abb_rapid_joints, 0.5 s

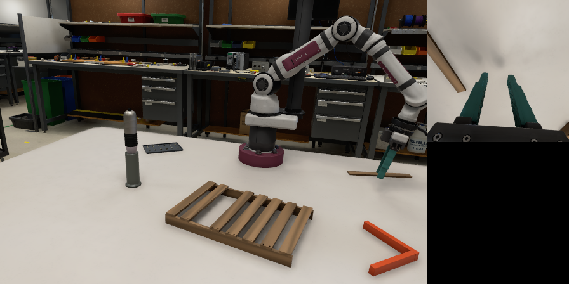R joints -74 46 89 -21 65 156, 123 389 58, -1 -20 -98, 99 -14 1, 34. Camera 1126 136 428, -91 -27 -31, -29 96 3
MoveAbsJ [-73.9,46.4,89.3,-20.7,65.3,156.1], vmax, fine, tool0;
g_MoveTo 34.4;

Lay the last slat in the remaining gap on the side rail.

MoveAbsJ [-88.4,52.7,80.8,-22.1,70.0,151.8], vmax, fine, tool0;
